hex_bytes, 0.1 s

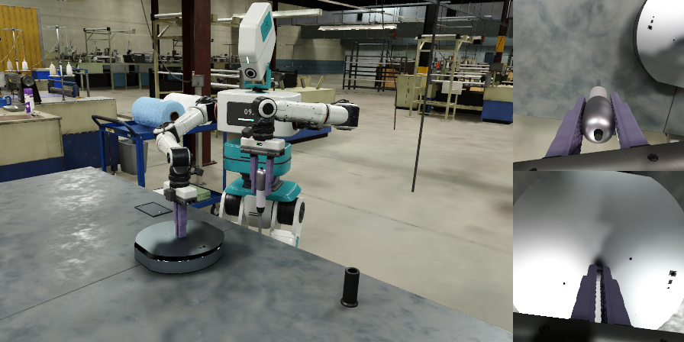R -235 571 1268, 0 100 0, 67 0 -74, 7. L 26 404 1232, 0 100 -1, -90 0 43, 36. Base. Camera 1409, 1 27 96, 100 -3 0

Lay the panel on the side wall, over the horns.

7FE800826800800800FFF800800800800800800FF2800800800
